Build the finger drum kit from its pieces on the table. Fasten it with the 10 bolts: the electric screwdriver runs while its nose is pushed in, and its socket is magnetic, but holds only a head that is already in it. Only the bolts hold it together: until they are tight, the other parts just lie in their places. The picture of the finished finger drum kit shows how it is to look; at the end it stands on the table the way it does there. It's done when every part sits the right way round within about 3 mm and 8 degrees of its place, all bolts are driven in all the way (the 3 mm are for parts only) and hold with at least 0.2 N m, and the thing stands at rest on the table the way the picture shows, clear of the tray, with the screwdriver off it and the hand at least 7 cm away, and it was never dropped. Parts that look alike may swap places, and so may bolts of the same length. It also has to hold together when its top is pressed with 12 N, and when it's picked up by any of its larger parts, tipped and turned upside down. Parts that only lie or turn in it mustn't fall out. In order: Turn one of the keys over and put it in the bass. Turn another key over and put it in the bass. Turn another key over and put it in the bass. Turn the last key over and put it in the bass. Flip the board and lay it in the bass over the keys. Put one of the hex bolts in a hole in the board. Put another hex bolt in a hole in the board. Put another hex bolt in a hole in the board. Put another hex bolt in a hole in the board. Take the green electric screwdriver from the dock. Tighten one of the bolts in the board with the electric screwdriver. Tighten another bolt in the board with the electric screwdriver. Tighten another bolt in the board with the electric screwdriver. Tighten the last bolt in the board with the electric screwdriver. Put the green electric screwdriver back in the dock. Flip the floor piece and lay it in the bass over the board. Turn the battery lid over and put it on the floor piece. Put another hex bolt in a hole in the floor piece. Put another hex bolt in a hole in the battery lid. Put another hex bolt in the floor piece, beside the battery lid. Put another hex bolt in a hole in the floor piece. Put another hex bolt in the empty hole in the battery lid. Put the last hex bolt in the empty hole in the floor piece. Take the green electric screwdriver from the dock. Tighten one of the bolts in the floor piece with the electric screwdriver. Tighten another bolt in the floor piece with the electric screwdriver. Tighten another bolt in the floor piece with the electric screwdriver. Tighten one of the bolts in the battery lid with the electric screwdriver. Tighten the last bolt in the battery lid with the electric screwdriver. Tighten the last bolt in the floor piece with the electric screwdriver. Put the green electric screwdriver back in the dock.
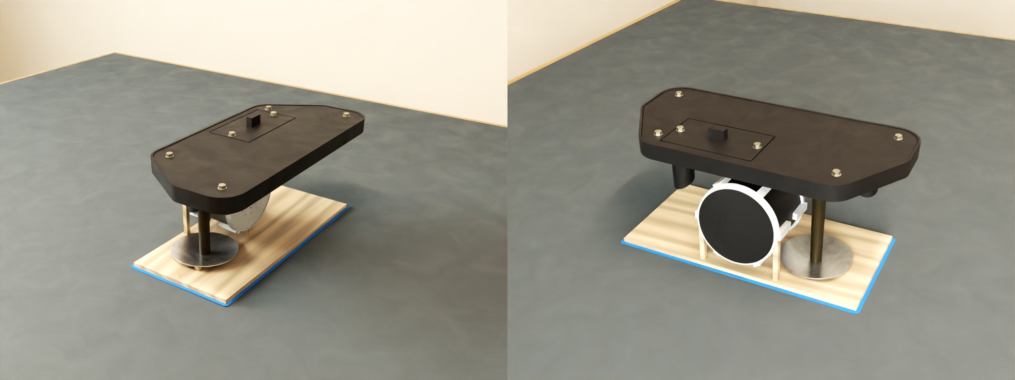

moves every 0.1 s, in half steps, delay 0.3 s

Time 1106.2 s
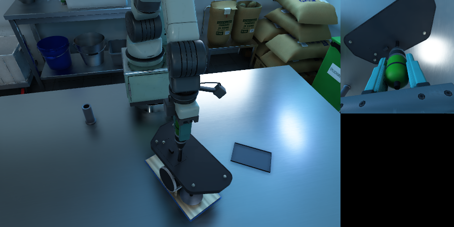C544 R512624355501600501529501404035e497520421

R500508500
R500508500
R500508500
R500508500
R500508500
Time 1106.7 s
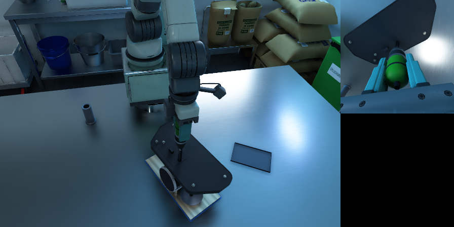C544 R512625355501600501529501404035e497520420

R500508500
R500510500
hold
hold
hold
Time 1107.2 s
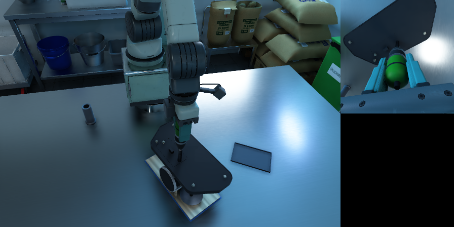C544 R512625355501600501529501404035e497521420

hold
R500508500
hold
R500508500
R500508500
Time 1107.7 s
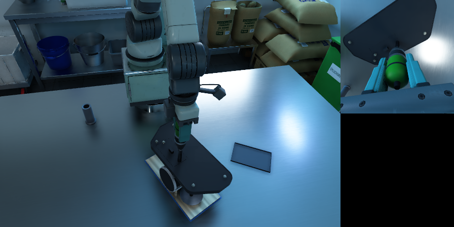C544 R512625355501600501529501404035e497521420

hold
R500508500
R500510500
hold
hold
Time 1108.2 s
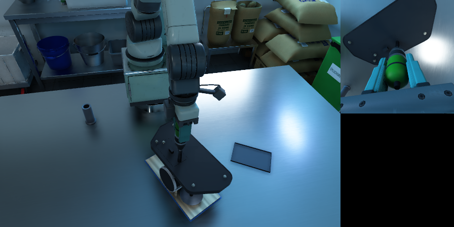C544 R512626355501600501529501404035e497521420

hold
R500508500
hold
hold
Re517504501
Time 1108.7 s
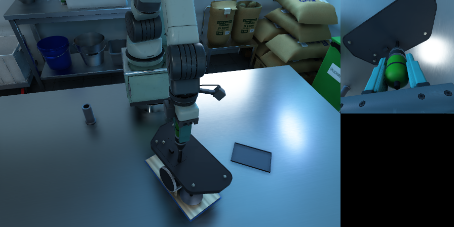C544 R512626355501600502529501404036e497521420

hold
hold
hold
hold
hold
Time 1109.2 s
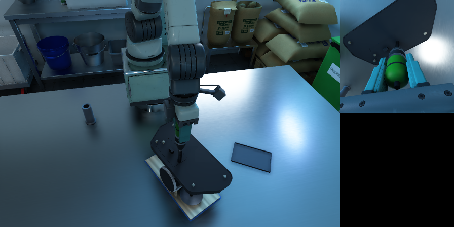C544 R512626355501600501529501404036e499521420

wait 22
R500502500
R500484500
R495466504
R483450523498502501500
R468448543500504500500
R456464556500506500500
